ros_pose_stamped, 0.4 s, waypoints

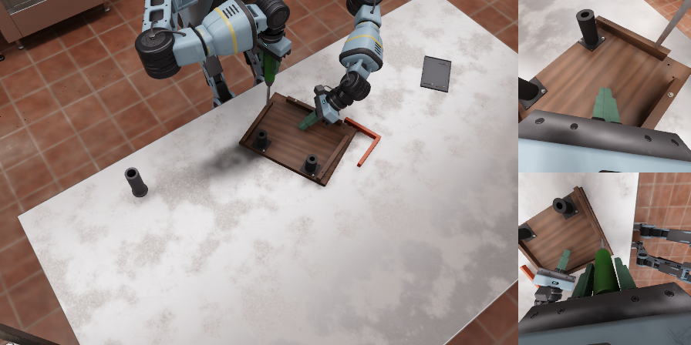R 404 -130 968, -1 0 -100, -98 -20 1, 36. L 543 -93 792, -24 -69 -69, -81 53 -25, 0. Base. Camera 1117 -696 1961, -39 29 -88, 59 81 1
right_pose: {position: {x: 0.4039, y: -0.1304, z: 0.9682}, orientation: {x: 0.774, y: -0.633, z: -0.002, w: 0.003}}
right_gripper: {position: 0.0359}
left_pose: {position: {x: 0.5434, y: -0.0932, z: 0.7919}, orientation: {x: 0.393, y: -0.830, z: 0.282, w: 0.276}}
left_gripper: {position: 0.0000}
base: {forward: 0.0000, left: 0.0000, turn_left: 0.000}

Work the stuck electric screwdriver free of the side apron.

right_pose: {position: {x: 0.4041, y: -0.1334, z: 0.9677}, orientation: {x: 0.859, y: -0.512, z: -0.004, w: 0.003}}
right_gripper: {position: 0.0358}
left_pose: {position: {x: 0.5419, y: -0.0906, z: 0.7741}, orientation: {x: 0.397, y: -0.834, z: 0.269, w: 0.271}}
left_gripper: {position: 0.0002}
